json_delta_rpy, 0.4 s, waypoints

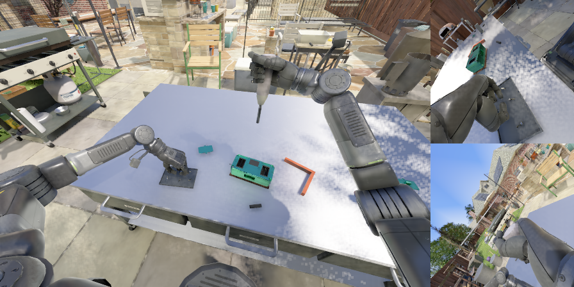R 573 48 437, -39 92 8, 92 39 2, 0, tips 37 63 103, 20 35 73, 6 33 73, -9 28 69, -21 27 69. L 438 269 28, 0 0 -100, -7 100 0, 2, tips 17 -35 106, 18 -60 108, 6 -44 74, -10 -41 66, -21 -39 60. Base. Head 14 42. Camera 106 21 597, 68 17 -71, 23 -97 -1

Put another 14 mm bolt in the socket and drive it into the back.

{"right": {"position": {"x": -0.6, "y": 0.2, "z": 0.9}, "rotation": {"roll": -0.4, "pitch": -0.2, "yaw": 0.0}, "thumb": {"thumb_x": -2.3, "thumb_y": 10.6, "thumb_z": -6.2}, "index": {"index_x": 1.2, "index_y": 9.1, "index_z": -21.8}, "middle": {"middle_x": -0.1, "middle_y": 9.0, "middle_z": -17.9}, "ring": {"ring_x": -1.3, "ring_y": 11.9, "ring_z": -18.1}, "little": {"little_x": -1.5, "little_y": 13.0, "little_z": -23.0}}, "left": {"position": {"x": -1.0, "y": -8.7, "z": -6.6}, "rotation": {"roll": -0.1, "pitch": 0.1, "yaw": -8.2}, "thumb": {"thumb_x": -0.2, "thumb_y": -0.3, "thumb_z": -0.5}, "index": {"index_x": 0.0, "index_y": -0.1, "index_z": 0.0}, "middle": {"middle_x": -0.1, "middle_y": -0.3, "middle_z": -0.8}, "little": {"little_x": -0.3, "little_y": 0.0, "little_z": -0.4}}, "base": {"forward": 0.1, "left": -0.1, "turn_left": 0.0}}
